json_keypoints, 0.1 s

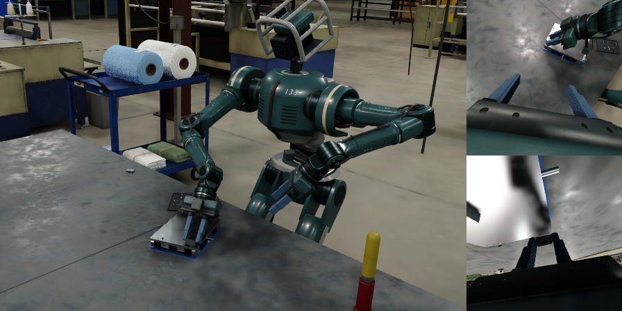R 610 95 60, 60 26 -75, -40 92 0, 31. L 475 299 209, 39 -54 -74, -81 -58 0, 90. Base. Camera 1497 1092 816, -68 -65 -34, -70 72 3
{"right": {"points": [537.2, 63.4, 150.6, 619.8, 71.3, 60.1, 599.5, 118.2, 60.2]}, "left": {"points": [428.8, 363.8, 298.6, 430.6, 266.7, 209.2, 520.2, 330.5, 209.4]}, "base": [0.0, 0.0, 0.000]}

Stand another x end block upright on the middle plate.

{"right": {"points": [537.9, 63.6, 146.4, 618.1, 77.0, 56.0, 602.5, 113.0, 56.0]}, "left": {"points": [428.6, 364.1, 298.4, 430.3, 267.0, 209.0, 520.0, 330.7, 209.1]}, "base": [0.0, -0.2, 0.000]}
